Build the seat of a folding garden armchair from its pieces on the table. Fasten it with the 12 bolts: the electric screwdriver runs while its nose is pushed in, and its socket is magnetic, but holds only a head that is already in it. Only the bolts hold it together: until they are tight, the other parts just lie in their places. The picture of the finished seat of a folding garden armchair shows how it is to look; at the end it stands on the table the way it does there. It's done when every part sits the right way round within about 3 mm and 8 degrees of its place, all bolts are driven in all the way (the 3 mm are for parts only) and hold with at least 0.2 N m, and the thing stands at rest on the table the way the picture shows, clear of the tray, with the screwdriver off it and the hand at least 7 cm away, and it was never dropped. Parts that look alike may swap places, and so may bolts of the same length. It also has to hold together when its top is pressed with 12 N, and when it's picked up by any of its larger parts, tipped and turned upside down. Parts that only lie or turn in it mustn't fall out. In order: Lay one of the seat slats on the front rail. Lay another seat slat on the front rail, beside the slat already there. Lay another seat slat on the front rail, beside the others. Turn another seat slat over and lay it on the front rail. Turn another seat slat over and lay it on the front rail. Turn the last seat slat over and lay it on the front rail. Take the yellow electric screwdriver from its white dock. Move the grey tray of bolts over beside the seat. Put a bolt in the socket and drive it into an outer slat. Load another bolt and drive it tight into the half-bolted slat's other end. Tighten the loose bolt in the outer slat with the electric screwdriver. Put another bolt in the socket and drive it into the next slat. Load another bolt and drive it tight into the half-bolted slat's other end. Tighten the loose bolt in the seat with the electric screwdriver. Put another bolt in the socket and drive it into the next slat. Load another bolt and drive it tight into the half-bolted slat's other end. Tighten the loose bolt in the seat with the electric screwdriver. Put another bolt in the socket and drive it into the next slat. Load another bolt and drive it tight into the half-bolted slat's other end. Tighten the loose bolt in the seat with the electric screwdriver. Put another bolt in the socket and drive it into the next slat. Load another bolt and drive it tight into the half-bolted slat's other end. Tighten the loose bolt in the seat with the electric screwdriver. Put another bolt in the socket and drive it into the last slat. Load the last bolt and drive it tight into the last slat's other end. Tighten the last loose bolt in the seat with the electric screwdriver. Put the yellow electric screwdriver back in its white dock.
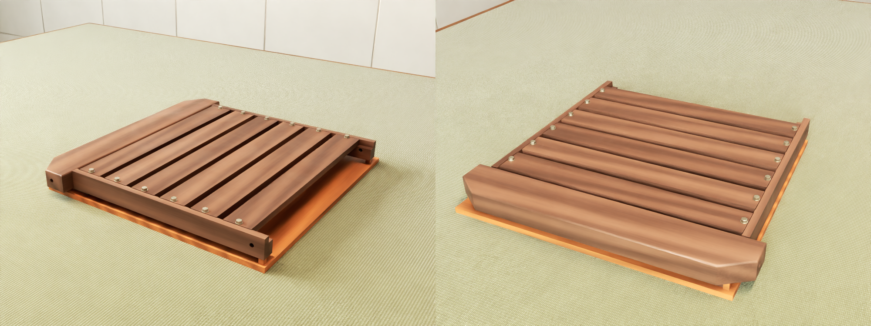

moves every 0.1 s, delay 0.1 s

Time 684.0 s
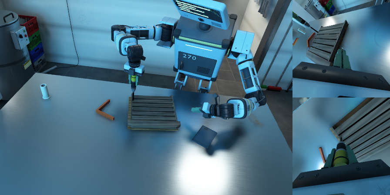C539 R496694519500600500593500464032e466645590 L584713492432547556571561535002e683700506

R500504500 L484490514541479492500
L485490513540482492500
L487491512537485493500
L489493509529488494500
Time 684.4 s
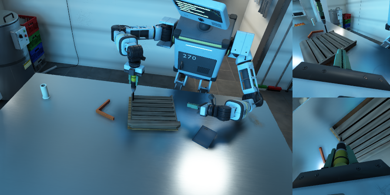C539 R496694519500600500593500464032e466645590 L577709498420520556559513580002e683706512

R499504500 L493495505520492496500
L496497502511496498500
hold
R500504499
